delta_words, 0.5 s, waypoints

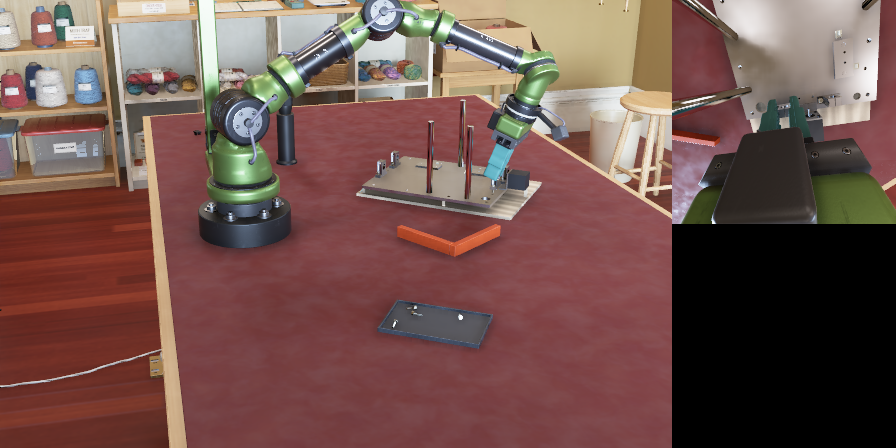R 304 550 1653, -31 94 15, 45 1 89, 17. Camera 617, 0 37 93, 100 1 0

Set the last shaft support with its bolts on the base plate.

R down 10 close 8
